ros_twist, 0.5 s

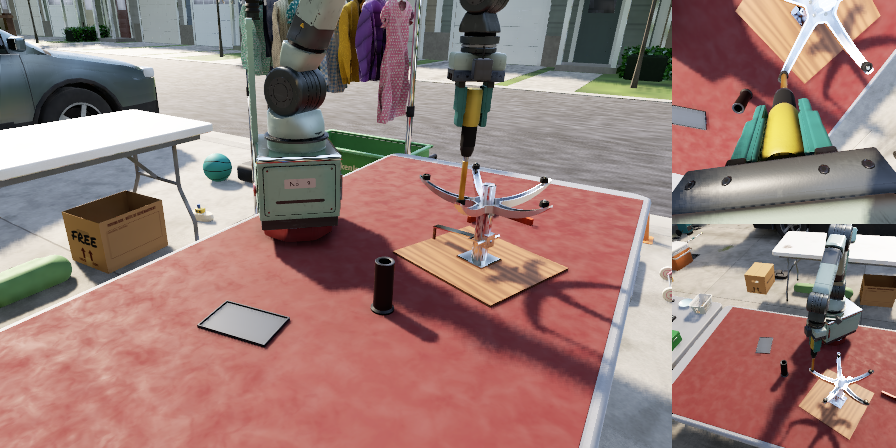R 301 -366 366, 0 -1 -100, 98 -17 0, 34. Camera -134 -1239 548, 18 90 -40, 98 -19 1

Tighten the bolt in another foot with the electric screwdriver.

twist: {linear: {x: 0.000, y: 0.001, z: -0.002}, angular: {x: 0.00, y: 0.00, z: 0.00}}
gripper: {position: 0.000}
